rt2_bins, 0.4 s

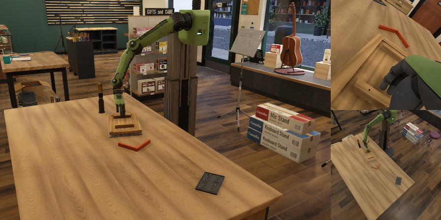R 99 -614 54, 3 0 -100, 96 -29 3, 34, tips 15 22 125, 24 71 125, 6 71 125, -10 40 66. Base. Camera 1807 -1291 750, -81 48 -34, 51 86 1

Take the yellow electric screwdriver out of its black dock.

0 128 128 145 142 129 132 164 128 128 128 128 128 128 128 128 128 128 128 128 128 128 128
